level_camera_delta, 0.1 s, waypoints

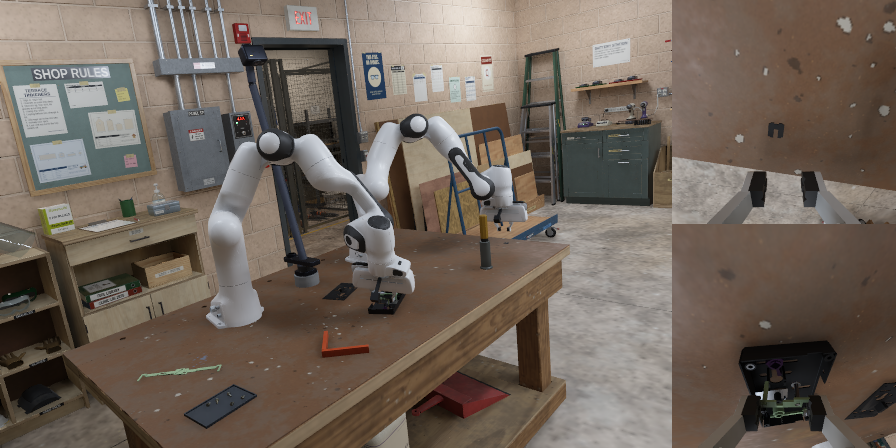R 82 588 1507, -2 96 28, -93 -13 35, 38. L 685 577 2122, -1 100 0, -83 -1 56, 29. Camera 643, -3 21 98, 99 13 0

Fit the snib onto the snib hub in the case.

R500514499500499500493 L500499501
